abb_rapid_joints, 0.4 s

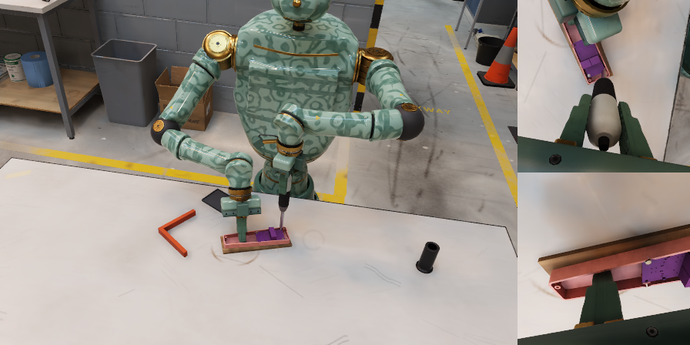R joints 54 29 -73 105 58 -91 -103, 496 -80 786, 41 14 -90, -34 94 -1, 0. L joints 98 18 -91 103 124 -109 14, 438 28 955, 0 1 -100, -97 26 0, 30. Torso joints 296. Base. Camera 1409 75 1739, -79 -10 -61, -16 99 5
T_ROB_R: MoveAbsJ [53.8,29.2,-72.6,104.8,58.1,-90.7,-102.9], vmax, fine, tool0;
T_ROB_R: g_MoveTo 0.0;
T_ROB_L: MoveAbsJ [97.7,18.1,-90.7,102.6,123.7,-108.7,14.3], vmax, fine, tool0;
T_ROB_L: g_MoveTo 30.2;
Set_torso [295.9];
Set_base [0.0,0.0,0.0];

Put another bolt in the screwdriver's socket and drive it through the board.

T_ROB_R: MoveAbsJ [53.4,29.0,-72.9,103.9,58.2,-90.0,-103.4], vmax, fine, tool0;
T_ROB_R: g_MoveTo 0.4;
T_ROB_L: MoveAbsJ [97.6,17.8,-90.7,102.2,123.6,-108.7,14.2], vmax, fine, tool0;
T_ROB_L: g_MoveTo 0.0;
Set_base [0.0,0.1,0.0];
